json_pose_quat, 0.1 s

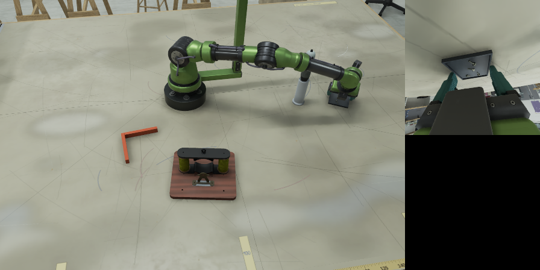R 100 626 779, -53 31 -79, -51 -86 0, 78. Camera 1078 -95 1652, -69 11 -72, 15 99 0
{"arm": {"position": [0.100, 0.626, 0.779], "rotation": [0.085, -0.912, 0.253, 0.313], "gripper": 0.078}}

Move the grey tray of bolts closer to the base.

{"arm": {"position": [0.100, 0.626, 0.783], "rotation": [0.086, -0.911, 0.254, 0.313], "gripper": 0.068}}
